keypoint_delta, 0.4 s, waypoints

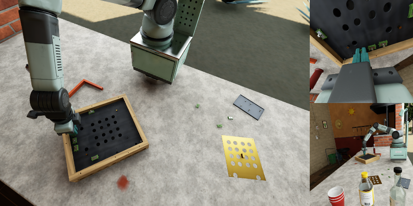R -305 574 219, -12 99 -4, 25 0 -97, 6. Camera 644, 5 84 54, 100 -6 0

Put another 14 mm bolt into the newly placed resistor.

R499502499501500494498500506
